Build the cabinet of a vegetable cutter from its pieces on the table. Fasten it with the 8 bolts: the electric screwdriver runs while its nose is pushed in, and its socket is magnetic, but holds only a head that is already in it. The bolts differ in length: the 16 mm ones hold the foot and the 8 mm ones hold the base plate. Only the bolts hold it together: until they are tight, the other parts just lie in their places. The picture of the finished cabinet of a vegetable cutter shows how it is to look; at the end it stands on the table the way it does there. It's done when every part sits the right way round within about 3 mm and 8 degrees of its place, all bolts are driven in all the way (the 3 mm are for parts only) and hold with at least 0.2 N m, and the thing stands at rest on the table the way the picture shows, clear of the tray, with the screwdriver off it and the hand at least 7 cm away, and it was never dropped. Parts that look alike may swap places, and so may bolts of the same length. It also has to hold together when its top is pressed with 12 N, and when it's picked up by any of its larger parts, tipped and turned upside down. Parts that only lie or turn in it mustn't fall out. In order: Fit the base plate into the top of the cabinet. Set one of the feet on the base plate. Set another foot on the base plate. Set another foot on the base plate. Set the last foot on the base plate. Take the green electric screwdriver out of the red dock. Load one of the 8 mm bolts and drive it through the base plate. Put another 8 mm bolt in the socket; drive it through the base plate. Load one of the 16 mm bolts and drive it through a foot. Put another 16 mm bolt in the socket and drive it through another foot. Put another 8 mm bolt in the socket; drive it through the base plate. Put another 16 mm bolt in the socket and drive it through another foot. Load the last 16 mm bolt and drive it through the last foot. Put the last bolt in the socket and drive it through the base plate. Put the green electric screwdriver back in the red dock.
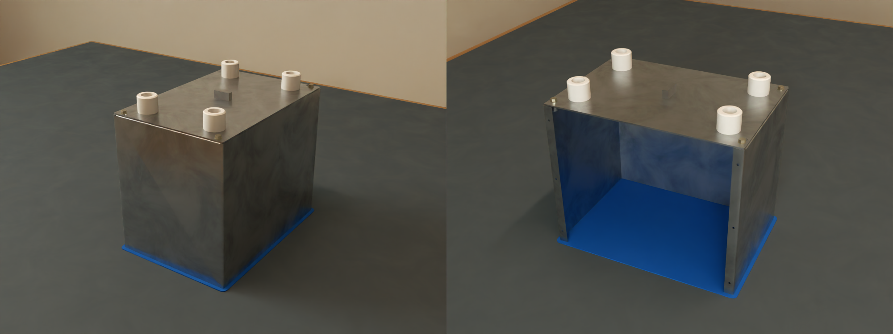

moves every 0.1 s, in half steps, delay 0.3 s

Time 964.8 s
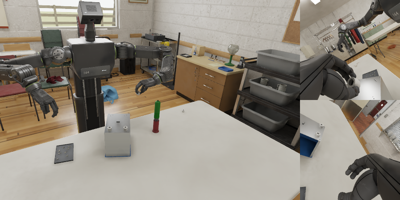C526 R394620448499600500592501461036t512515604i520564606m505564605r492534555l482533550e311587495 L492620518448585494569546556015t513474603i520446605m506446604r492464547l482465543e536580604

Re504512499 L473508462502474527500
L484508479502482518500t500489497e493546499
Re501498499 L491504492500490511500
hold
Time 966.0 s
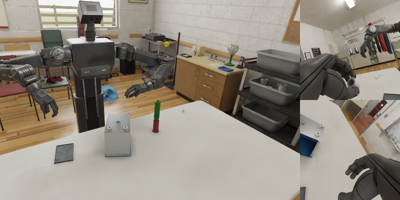C526 R394620448499600501592501461036t512515604i520564606m505564605r492534555l482533550e311587495 L479618500431570480538558572015t513474604i520447605m506446604r492464547l482465543e534593595

hold
hold
hold
Lt502488496
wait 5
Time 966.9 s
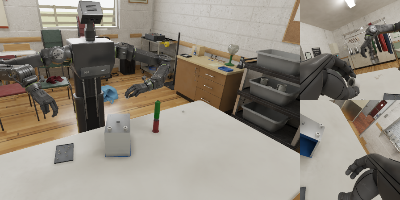C526 R394620448499600501592501461036t512515604i520564606m505564605r492534555l482533550e311587495 L479618500431570480538558572014t513474604i520447605m506446604r492464547l482465543e534593596

hold
Lt501488496
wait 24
Lt500488496
hold
hold
Lt501488496m499506497
hold
hold
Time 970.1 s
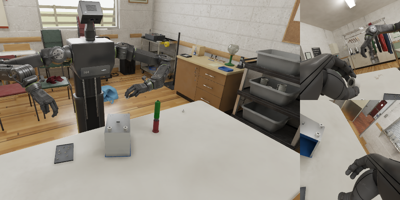C526 R394620448499600501592501461036t512515604i520564606m505564605r492534555l482533550e311587495 L479618500431570480538558572014t513474604i520447605m506446604r492464547l482465543e534593596

Lm500506498
hold
hold
hold
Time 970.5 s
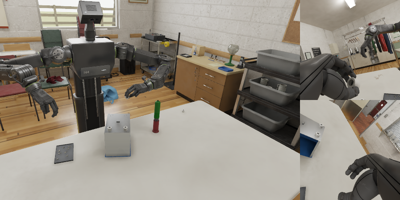C526 R394620448499600501592501461036t512515604i520564606m505564605r492534555l482533550e311587495 L479618500431570480538558572014t513474604i520447605m505446604r492464547l482465543e534593596

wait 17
Lt502488497
hold
hold
Lt501488496
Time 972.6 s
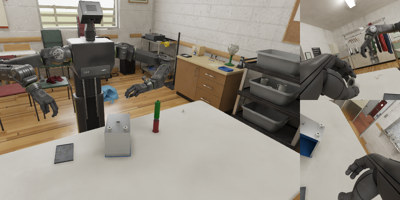C526 R394620448499600501592501461036t512515604i520564606m505564605r492534555l482533550e311587495 L479618500431570480538558572014t513474604i520447605m505446604r492464547l482465543e534593596

hold
hold
hold
hold
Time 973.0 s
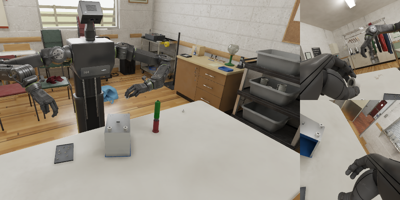C526 R394620448499600501592501461036t512515604i520564606m505564605r492534555l482533550e311587495 L479618500431570480538558572014t513474604i520447605m505447604r492464547l482465543e534593596

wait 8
Lt500488496
hold
hold
hold
hold
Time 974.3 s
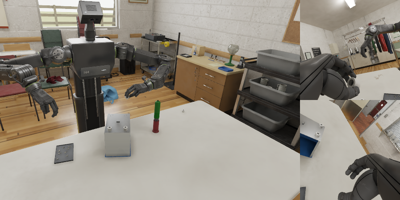C526 R394620448499600501592501461036t512515604i520564606m505564605r492534555l482533550e311587495 L479618500431570480538558572014t513474604i520447605m505446604r492464547l482465543e534593596

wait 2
Lt501488496
hold
L500500503499502499500
L497500503
L496504504497508494500e497510492
L490510504497514489500
L487518504497522480500e493518473
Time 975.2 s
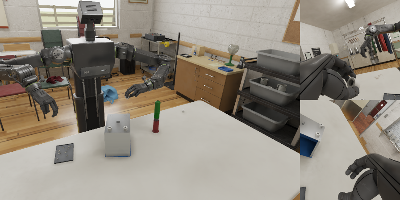C526 R394620448499600501592501461036t512515604i520564606m505564605r492534555l482533550e311587495 L479618500431570480538558572014t513474604i520447605m505446604r492464547l482465543e534593596

L482524504496528473500
L477530506494534469500
L473534507493536468500
L472536506493538468500
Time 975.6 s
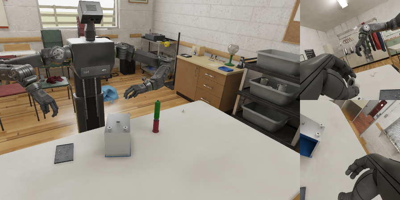C526 R394619448499600500592501461036t512515604i520564606m505564605r492534555l482533550e311586495 L478620500434573484546557568014t513474604i520447605m505446604r492464547l482465543e533595594

L470538507493538465500
L470538507493538465500
L470540507493538465500
L470540507494538466500
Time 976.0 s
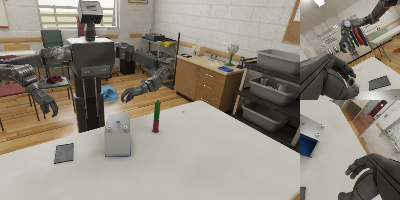C526 R394620447499600500592501461036t512515604i520564606m505564605r492534555l482533550e311586495 L474627501447585494570548553014t513474604i520447605m505446604r492464547l482465543e532596587

L470540507494538466500
L473540507493538465500
L476538507491538466500
L479538507491538466500
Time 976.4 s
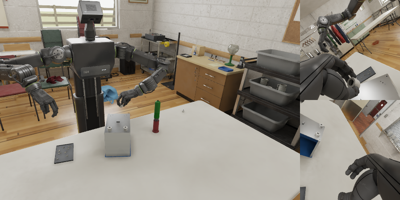C526 R394620447499600500592501461036t512515604i520564606m505564605r492534555l482533550e311586495 L470634502464593500588534534014t513474604i520447605m505446604r492464547l482465543e530595578

L480538506493538468500e481486448
L483538506494534469500
L487540504496530473500i498507498
L494540503496522479500
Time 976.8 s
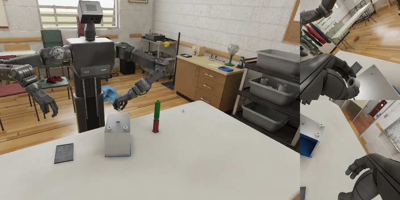C526 R394620447499600500592501461036t512515604i520564606m505564605r492534555l482533550e311586495 L466641503483598502598517512014t513474604i520447605m505446604r492464547l482465543e528594570

L497538503497514486500
L500532503499508493500
L500520503
L500510503
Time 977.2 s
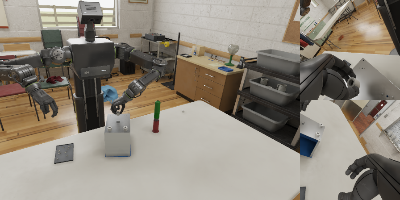C526 R394620447499600501592501461036t512515604i520564606m505564605r492534555l482533550e311587495 L465648503498600501600502495014t513474604i519447605m505446604r492464547l482465543e525593563

hold
hold
hold
Li499506498
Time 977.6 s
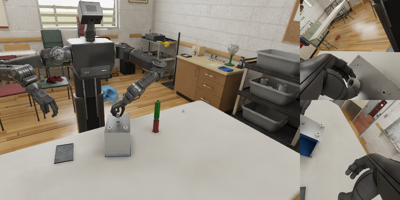C526 R394620447499600501592501461036t512515604i520564606m505564605r492534555l482533550e311587495 L465651503500600501600500493014t513474604i519447605m505446604r492464547l482465543e524594562

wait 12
Lt500488496
hold
hold
hold
Lt501488496
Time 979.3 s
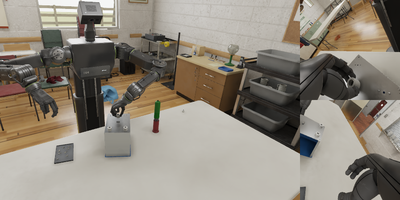C526 R394620447499600501592501461036t512515604i520564606m505564605r492534555l482533550e311587495 L465651503500600501600500493014t512474604i519447605m505446604r492464547l482465543e524594562

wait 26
L500502503
L500504503503500500500
L500508503
L499508501504500501500
hold
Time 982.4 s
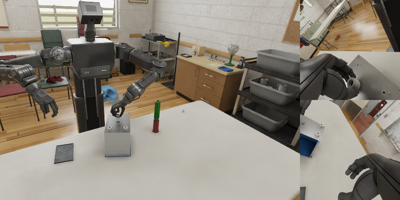C526 R394620447499600501592501461036t512515604i520564606m505564605r492534555l482533550e311587495 L465651503500600501600500493014t512474604i519447605m505446604r492464547l482465543e523594562

L500504503t501492498i500504499m500504499
Lt500498500i500501500m500501500
Lt500501500i500499500m500499500
Lt500501500i500498500m500499500
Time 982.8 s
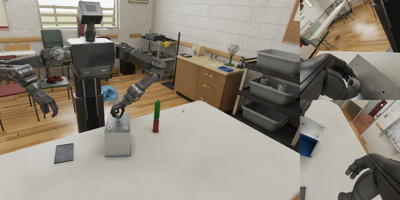C526 R394620447499600501592501461036t512515604i520564606m505564605r492534555l482533550e311587495 L465653503499600503600501493014t512474604i519447605m505446604r492464547l482465543e523595561

Lt500502500i500498500m500498500
Lt500502500i500497500m500497500
Lt500506500i500494500m500494500r500500501l500500501
Lt500506500r500501504l500502504
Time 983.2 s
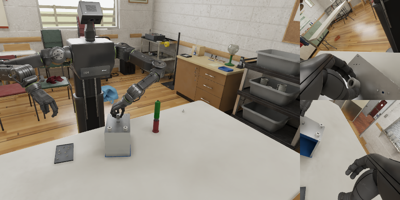C526 R394620447499600501592501461036t512515604i520564606m505564605r492534555l482533550e311587495 L465653503499600503600501493018t512476604i520445605m505445605r492464547l482465543e523595561

Lt501505500i500496500r500501503l500501503
Lr500502505l501502504
Lr500500503l500500502
Lm501499500r500499503l500500502
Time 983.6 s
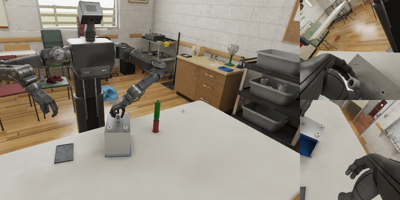C526 R394620447499600501592501461036t512515604i520564606m505564605r492534555l482533550e311587495 L465653503499600503600501493028t512480604i520440605m505440605r492464548l482465544e523595561

Lt500501500r500500502l500500501
Lr500501502l501501502
Lr500501502
hold
hold
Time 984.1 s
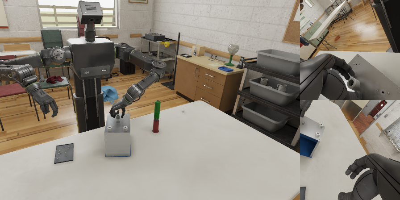C526 R394620447499600501592501461036t512515604i520564606m505564605r492534555l482533550e311587495 L465653503499600503600501493032t513483604i520439605m506438605r492465554l482467548e523595561

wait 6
L500498503500492500500
L500498503500480500500
L500500503499460499500
L501500504500440497500e522486535
L501500504500428497500
